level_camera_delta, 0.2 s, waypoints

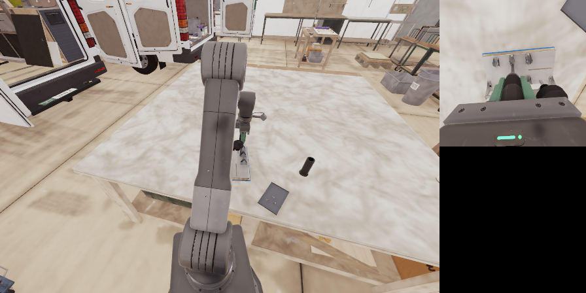R 121 579 682, -1 100 0, -5 0 -100, 32. Base. Camera 736, 0 68 73, 100 0 0

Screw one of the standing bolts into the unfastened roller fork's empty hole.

R500503500500500500468 B500500500
